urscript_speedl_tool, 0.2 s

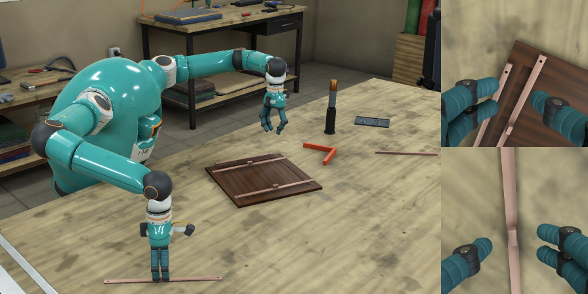R -153 775 992, 0 100 0, 3 0 -100, 40, tips 0 -29 145, 12 28 147, -12 28 147. L 190 690 1701, 0 100 0, 67 0 -75, 28, tips 0 23 145, 12 -22 147, -12 -22 146. Base. Camera 813, 0 41 91, 100 1 0

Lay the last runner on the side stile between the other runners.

speedl(in_tool([-0.002, -0.004, 0.058, 0.00, 0.00, 0.00]), a=5) # right
rq_move(174) # right
set_thumb([0.000, 0.000, 0.000]) # right
set_index([0.000, 0.000, 0.000]) # right
set_middle([0.000, 0.000, 0.000]) # right
speedl(in_tool([0.000, 0.000, 0.000, 0.00, 0.00, 0.00]), a=5) # left
rq_move(198) # left
set_thumb([0.000, 0.000, 0.000]) # left
set_index([0.000, 0.000, 0.000]) # left
set_middle([0.000, 0.000, 0.000]) # left
set_base([0.000, 0.000, 0.00])
